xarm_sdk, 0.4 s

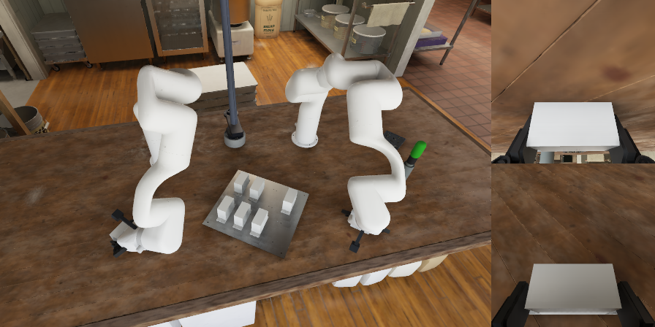R 428 -460 795, -54 -64 -55, -76 65 0, 82. L 560 349 789, -40 38 -84, -70 -71 1, 66. Camera 989 -172 1624, -68 16 -71, 22 98 0
right.set_servo_cartesian([427.6, -459.9, 795.1, -179.9, -57.0, -130.4])
right.set_gripper_position(782)
left.set_servo_cartesian([560.0, 349.5, 789.3, 179.6, 33.2, -44.6])
left.set_gripper_position(628)

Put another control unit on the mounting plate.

right.set_servo_cartesian([427.3, -459.9, 823.4, -180.9, -56.9, -129.5])
left.set_servo_cartesian([559.6, 345.3, 815.6, 179.9, 31.8, -45.9])
left.set_gripper_position(536)
